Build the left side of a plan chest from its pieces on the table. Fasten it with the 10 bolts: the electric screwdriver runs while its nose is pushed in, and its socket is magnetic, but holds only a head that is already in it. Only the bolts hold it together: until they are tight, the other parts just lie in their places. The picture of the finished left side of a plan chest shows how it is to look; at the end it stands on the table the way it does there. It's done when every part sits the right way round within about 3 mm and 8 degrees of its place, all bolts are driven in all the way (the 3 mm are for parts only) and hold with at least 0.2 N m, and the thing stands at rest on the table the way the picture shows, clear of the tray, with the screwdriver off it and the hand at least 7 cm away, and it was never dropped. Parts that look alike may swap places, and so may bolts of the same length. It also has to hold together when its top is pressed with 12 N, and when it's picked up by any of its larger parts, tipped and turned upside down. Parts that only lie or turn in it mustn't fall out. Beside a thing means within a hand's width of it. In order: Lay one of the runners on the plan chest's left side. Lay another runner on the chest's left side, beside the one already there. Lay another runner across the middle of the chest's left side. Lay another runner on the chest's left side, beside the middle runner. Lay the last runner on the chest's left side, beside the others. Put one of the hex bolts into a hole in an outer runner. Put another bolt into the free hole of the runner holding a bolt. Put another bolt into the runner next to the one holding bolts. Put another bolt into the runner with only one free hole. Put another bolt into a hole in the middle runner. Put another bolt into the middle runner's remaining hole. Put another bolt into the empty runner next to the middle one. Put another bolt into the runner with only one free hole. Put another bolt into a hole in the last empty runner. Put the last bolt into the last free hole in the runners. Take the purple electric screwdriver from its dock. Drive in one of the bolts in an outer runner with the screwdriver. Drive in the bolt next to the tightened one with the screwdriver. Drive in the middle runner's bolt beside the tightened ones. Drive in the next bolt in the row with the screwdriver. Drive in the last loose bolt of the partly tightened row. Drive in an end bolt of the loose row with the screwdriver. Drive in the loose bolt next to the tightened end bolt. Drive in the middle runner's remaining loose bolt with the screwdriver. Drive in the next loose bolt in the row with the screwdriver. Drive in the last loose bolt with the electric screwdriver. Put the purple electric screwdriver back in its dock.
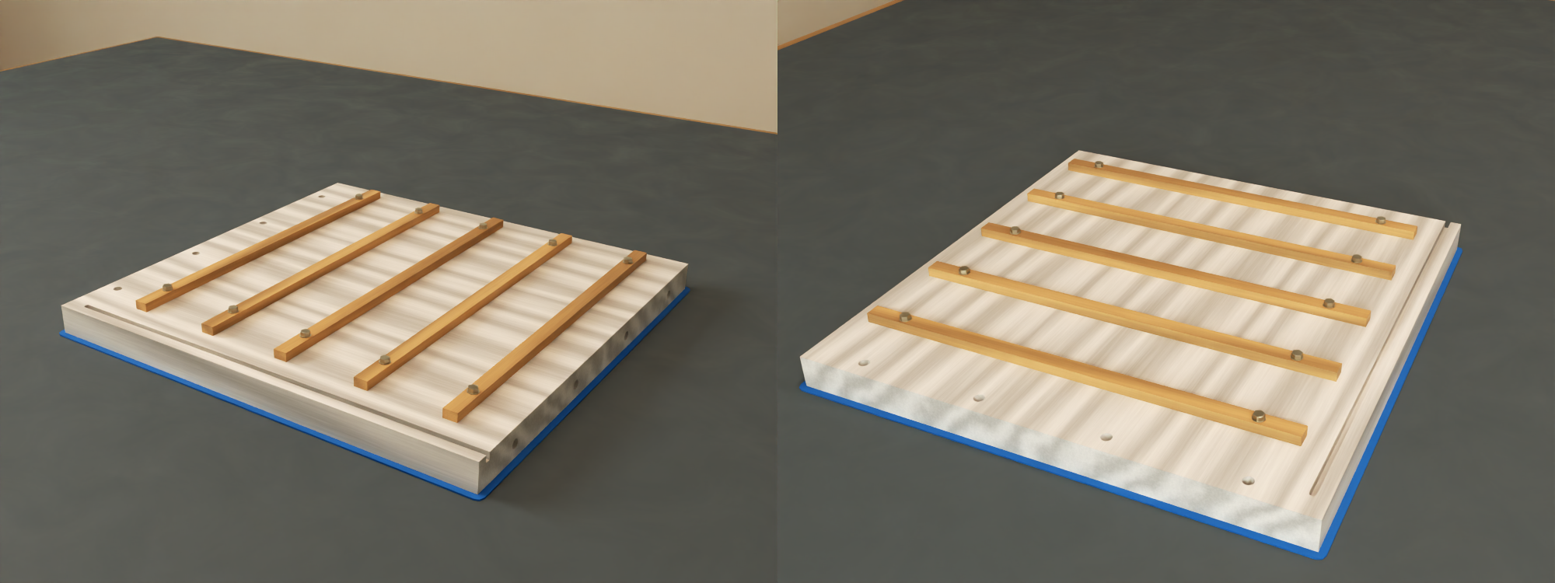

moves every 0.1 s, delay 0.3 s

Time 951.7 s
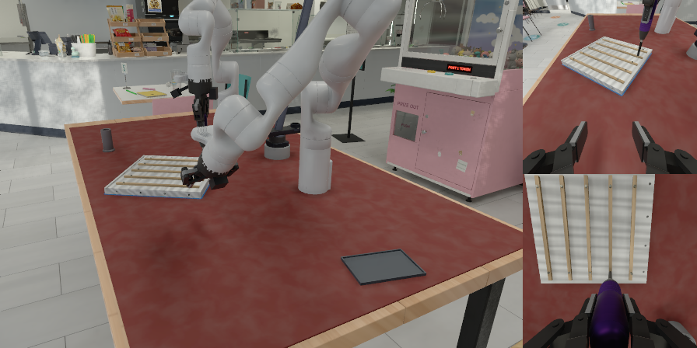C521 R456581565502600502515498599035e461459629 L463596482462563568589504545060e548493445

hold
hold
hold
hold
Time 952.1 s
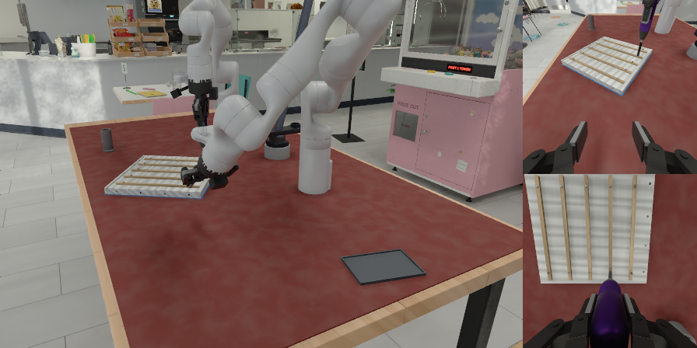C521 R456582565502600502515498599035e461459629 L463596482462563568589504545060e548493445

hold
hold
R500507501
hold
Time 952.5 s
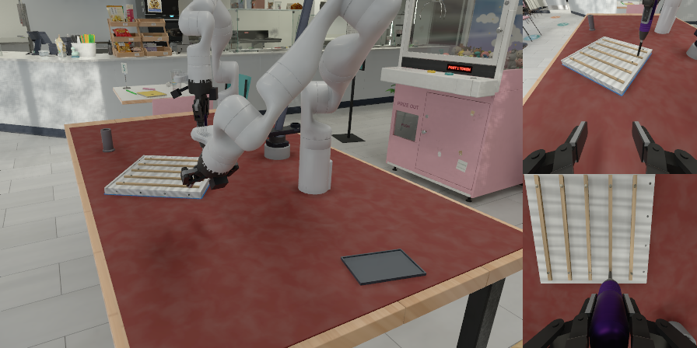C521 R456582565502600502515498599035e461459629 L463596482462563568589504545060e548493445

hold
hold
hold
Re495502497
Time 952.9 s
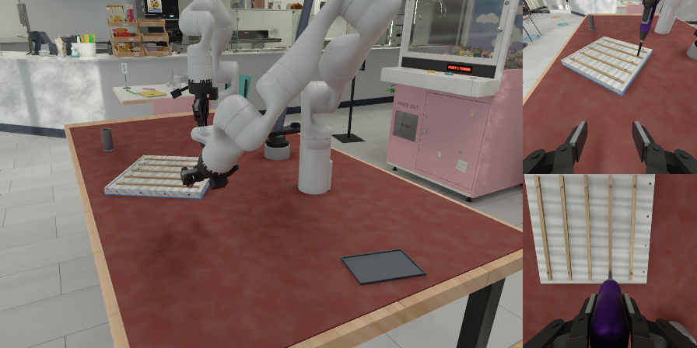C521 R456582565502600502515498599035e461459629 L463596482462563568589504545060e548493445

hold
R500508501
hold
hold
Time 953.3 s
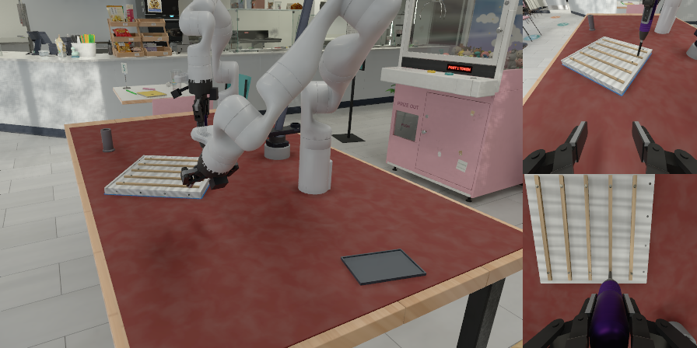C521 R456582565502600502515498599035e460459629 L463596482462563568589504545060e548493445

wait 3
R500507501
R500503501
R500500501
R500497501
R500497501
